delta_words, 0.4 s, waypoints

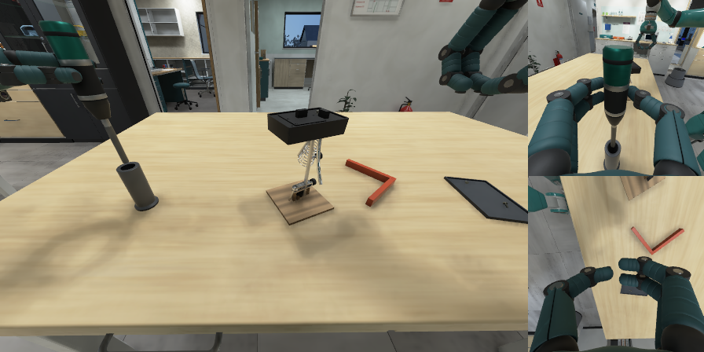R 258 42 232, 2 100 -1, 2 1 100, 6, tips 0 -12 129, 12 11 131, -12 11 131. L -271 26 296, 97 9 21, 22 0 -98, 28, tips 0 23 145, 12 -22 146, -12 -22 146. Base. Head 0 35. Camera 285, 0 58 82, 100 0 0

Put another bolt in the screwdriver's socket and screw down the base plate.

R right 0 open 1t500501500i500499500m500500500 L down 8 close 15t500479492i500518494m500517494
